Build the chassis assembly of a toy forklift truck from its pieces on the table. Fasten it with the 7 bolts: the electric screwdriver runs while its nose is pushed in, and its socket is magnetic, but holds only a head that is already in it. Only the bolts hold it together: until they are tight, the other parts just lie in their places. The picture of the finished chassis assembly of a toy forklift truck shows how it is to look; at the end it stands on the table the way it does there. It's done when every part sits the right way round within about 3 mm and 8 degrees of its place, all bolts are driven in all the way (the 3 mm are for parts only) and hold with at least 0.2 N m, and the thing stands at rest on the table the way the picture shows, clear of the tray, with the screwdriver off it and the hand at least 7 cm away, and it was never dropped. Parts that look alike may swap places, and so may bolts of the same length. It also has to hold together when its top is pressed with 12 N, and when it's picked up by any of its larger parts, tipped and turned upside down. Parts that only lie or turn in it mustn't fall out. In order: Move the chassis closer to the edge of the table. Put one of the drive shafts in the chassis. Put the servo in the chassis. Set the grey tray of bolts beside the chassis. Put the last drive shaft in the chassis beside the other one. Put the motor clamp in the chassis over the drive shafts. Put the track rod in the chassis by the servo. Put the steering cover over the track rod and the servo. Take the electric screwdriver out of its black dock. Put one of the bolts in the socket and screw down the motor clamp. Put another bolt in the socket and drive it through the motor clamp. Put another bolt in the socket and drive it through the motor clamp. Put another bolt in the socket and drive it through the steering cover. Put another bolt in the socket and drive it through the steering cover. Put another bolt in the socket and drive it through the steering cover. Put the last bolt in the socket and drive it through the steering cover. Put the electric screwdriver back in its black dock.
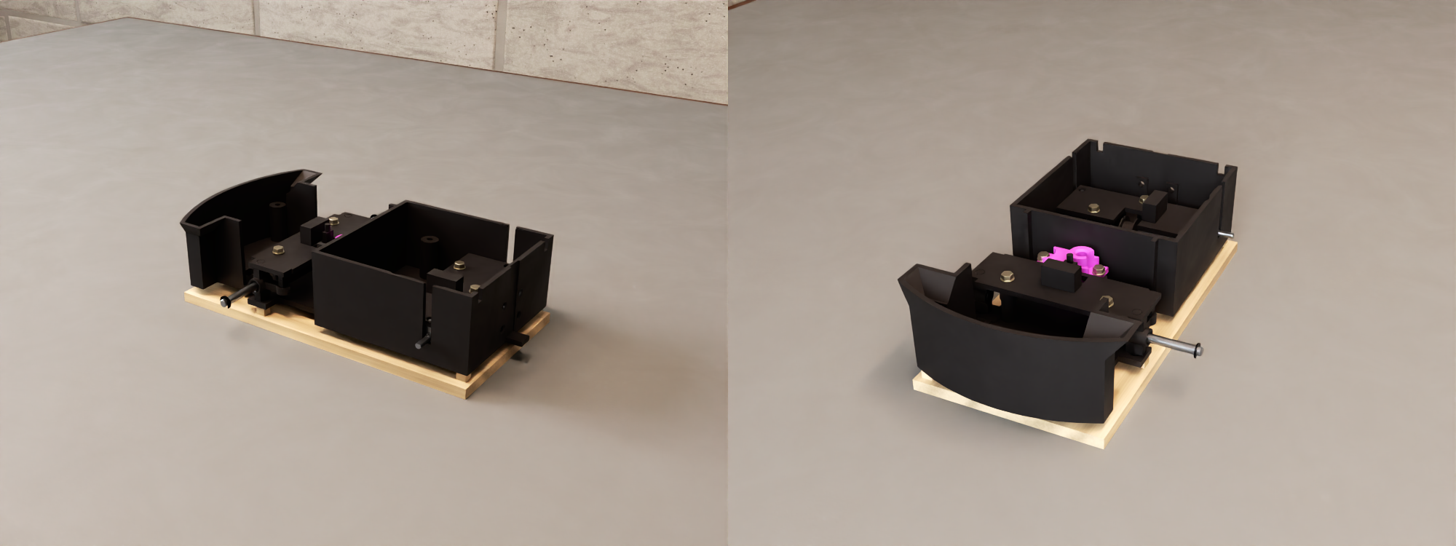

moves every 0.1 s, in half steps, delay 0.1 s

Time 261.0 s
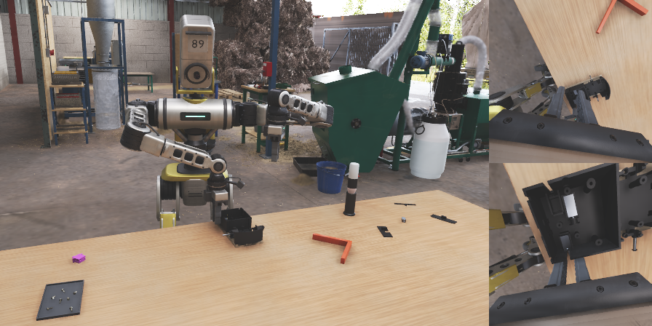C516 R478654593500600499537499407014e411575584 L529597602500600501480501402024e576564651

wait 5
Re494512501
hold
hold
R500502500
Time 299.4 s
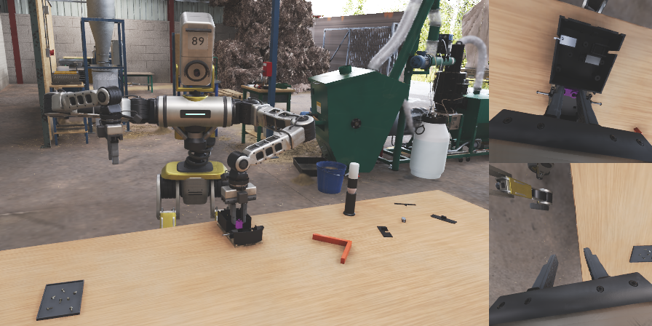C516 R392597582500600500548500412050e332556619 L498647578500600501592500538025e555571617

hold
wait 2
L500502500
L500506500
L500512500
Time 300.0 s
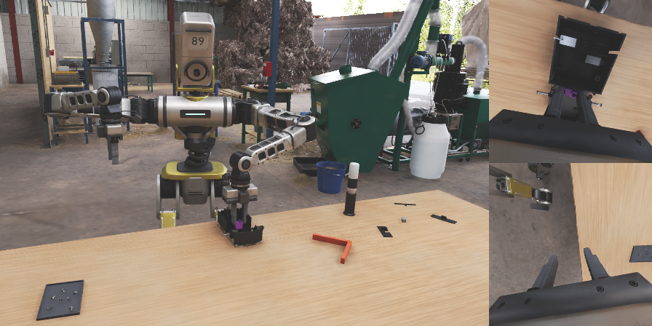C516 R392597582500600500548500412050e332556619 L499648578499600501592501539025e555571618

L500514500
L500512500
L500508500
L500506500
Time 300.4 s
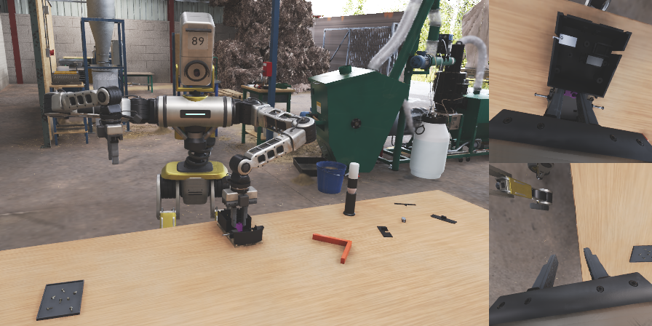C516 R392597582500600500548500412050e332556619 L498650578499600501592501538025e555573618

hold
hold
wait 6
L500500500500500500515
L500500500500500500506
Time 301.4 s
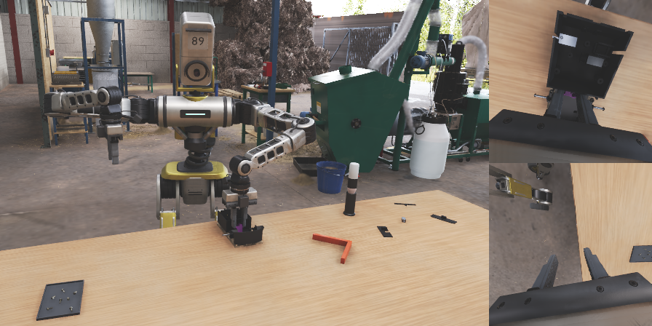C516 R392597582500600500548500412050e332556619 L498651578499600501592500538030e555573617

hold
hold
hold
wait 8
Le507542515
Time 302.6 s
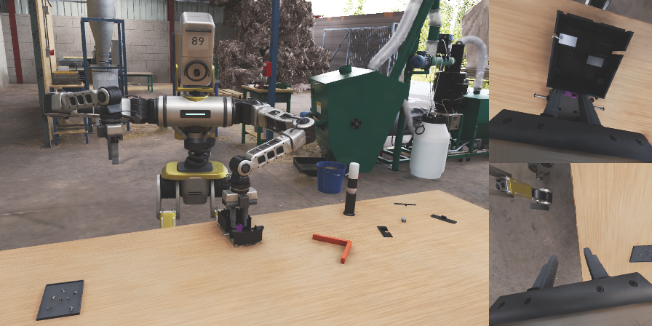C516 R392597582500600500548500412050e332556619 L498650578499600500592500538031e555573617

hold
hold
hold
hold
hold
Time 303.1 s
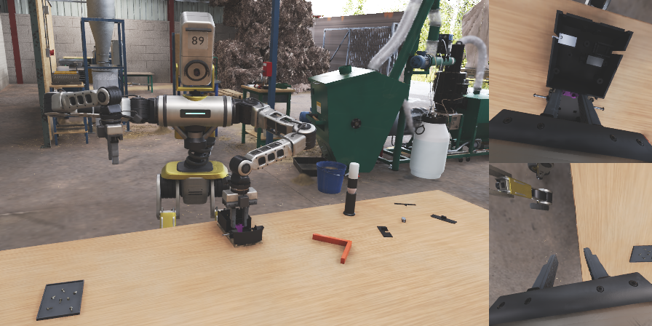C516 R392597582500600500548500412050e332556619 L498651578499600501592501538031e555578619

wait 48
L500494500
L500478502
L507462503500498500500
L530462506500488500500
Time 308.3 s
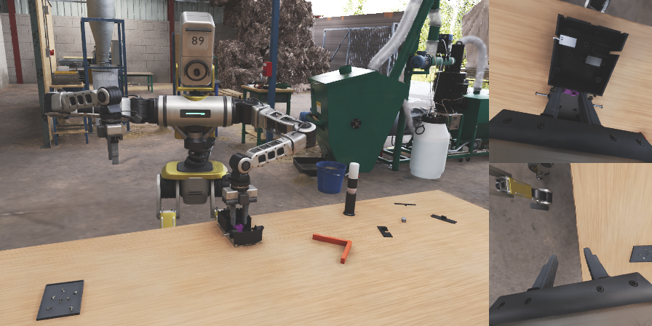C516 R392597582500600500548500412050e332556619 L500645579499600500592501540031e557576620

L558472512500480500500
L578484520500474500500
L589494526500468500540
L596498527502466500540
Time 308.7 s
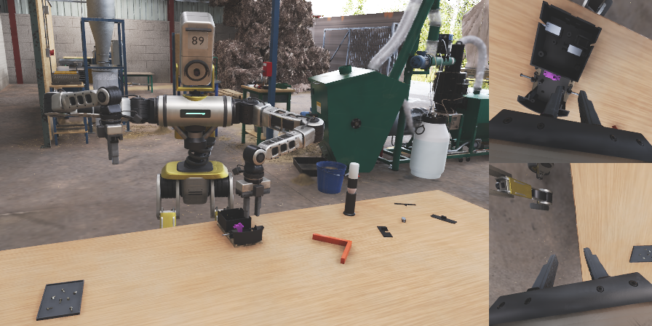C516 R392597582500600500548500412050e332556619 L515642583499600500583501556036e567573631

L600496526502464500540
L602496525502464500540
L602498525500464500534
L602498525500464500500
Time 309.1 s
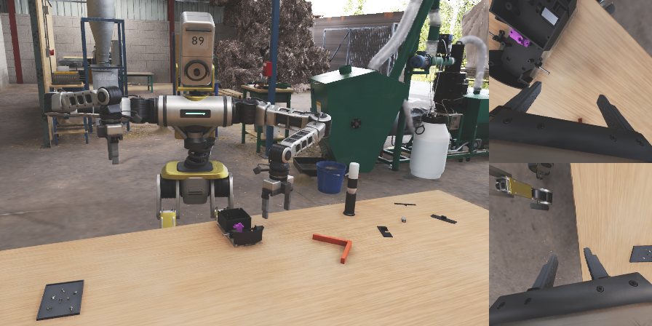C516 R392597582500600500548500412050e332556619 L537641588499600500564501576110e575572648

L604498527502464500500
L604498527502464500500
L602498527500464498500
L600500528500464498500
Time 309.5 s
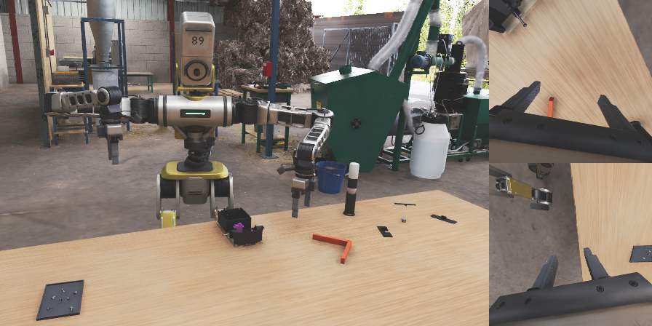C516 R392597582500600500548500412050e332556619 L562641595499600500538500593110e579570662

L598500528500464500500
L598502526500464500500
L595502525502464498500
L591500522502466498500
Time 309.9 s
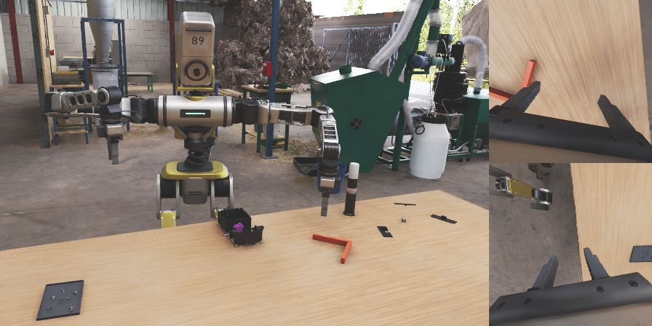C516 R392597582500600500548500412050e332556619 L581641600499600500514500599110e580569670

L580500520500470500500
L561500516500478500500
L541500512500486498500
L520500506
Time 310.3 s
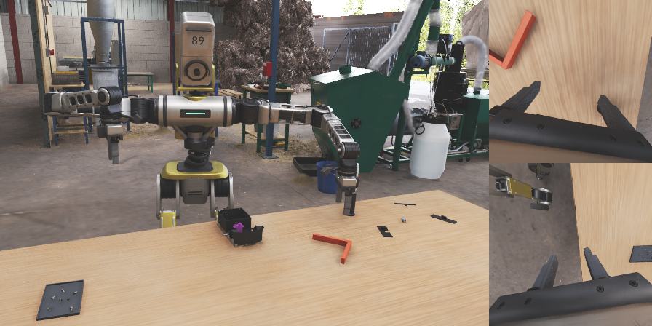C516 R392597582500600500548500412050e332556619 L595641604499600500497500600110e580568672

L506500501500498500500
hold
hold
hold
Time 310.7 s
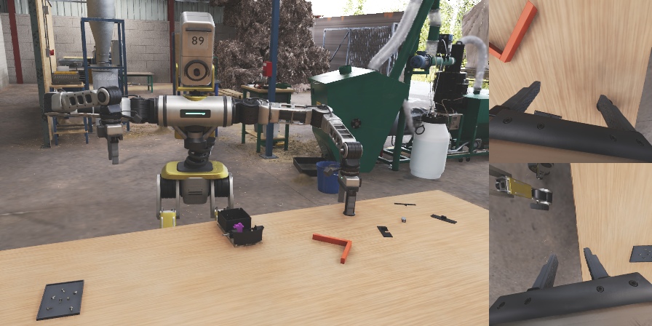C516 R392597582500600500548500412050e332556619 L595641604499600500496500600110e580568672

R498500500 L498500498 B500500497
R495500503500502500500 L496500491500502500500 B500500491
R487500507500504500500 L490500480500504500500 B500500483
R480500512500506500500 L484498471500506500500 B500500474
